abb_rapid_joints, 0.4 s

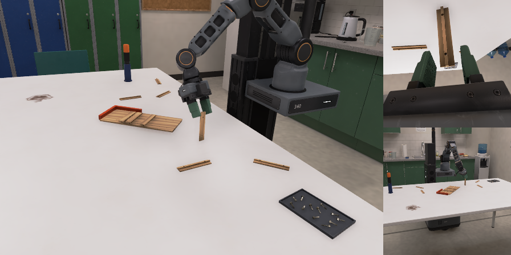R joints 88 44 91 34 58 54, 165 -485 106, 48 13 -87, -26 96 -1, 42. Torso joints 480. Base. Camera 991 -933 469, -82 41 -41, 43 90 3
MoveAbsJ [88.3,44.4,90.6,34.5,57.7,54.2], vmax, fine, tool0;
g_MoveTo 41.7;
Set_torso [479.9];
Set_base [0.0,0.0,0.0];

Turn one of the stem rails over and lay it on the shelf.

MoveAbsJ [76.4,39.1,94.5,1.3,46.5,87.2], vmax, fine, tool0;
